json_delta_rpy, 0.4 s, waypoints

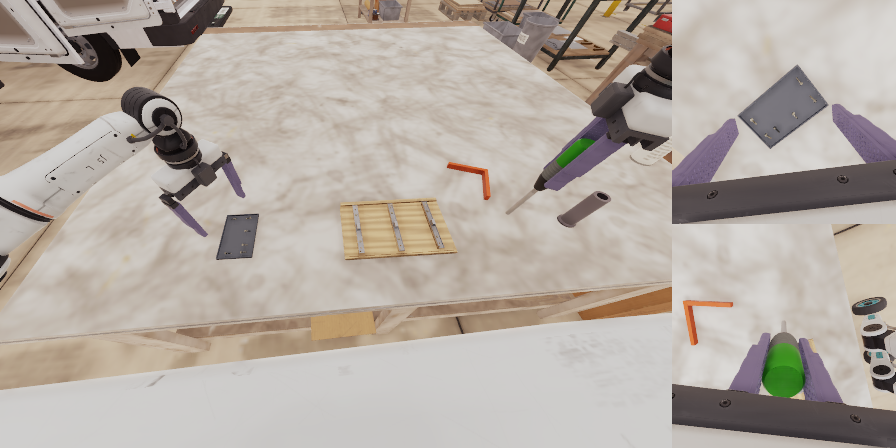R 423 -471 248, 7 0 -100, -87 50 -6, 37. L 522 246 103, 0 0 -100, 83 -55 0, 128. Base. Camera 141 -8 556, 56 -6 -82, -11 -99 0

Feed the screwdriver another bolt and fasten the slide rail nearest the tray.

{"right": {"position": {"x": 1.9, "y": 5.9, "z": 1.4}, "rotation": {"roll": 0.0, "pitch": 0.0, "yaw": 3.0}, "grip": 0.21}, "left": {"position": {"x": -0.1, "y": 0.0, "z": -0.1}}, "base": {"forward": -0.2, "left": 0.0, "turn_left": 0.0}}
